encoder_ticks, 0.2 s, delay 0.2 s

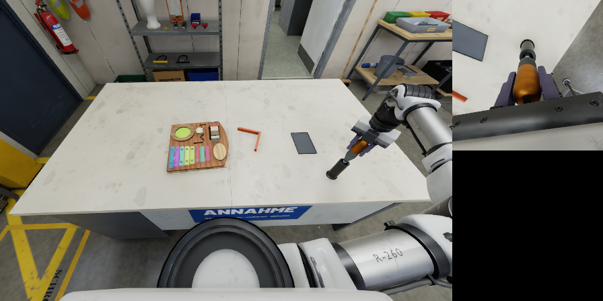R joints 86 98 -95 70 -81 88 33, 633 -488 194, -1 0 -100, -76 -65 1, 35. Torso joints 660. Base. Head 0 52. Camera 245 0 685, 62 0 -79, 0 -100 0
3027,3160,966,2848,1128,3052,2427,35,660,0,0,2048,2048,2639

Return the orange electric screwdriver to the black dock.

3028,3148,958,2848,1120,3039,2427,0,660,0,0,2048,2047,2639
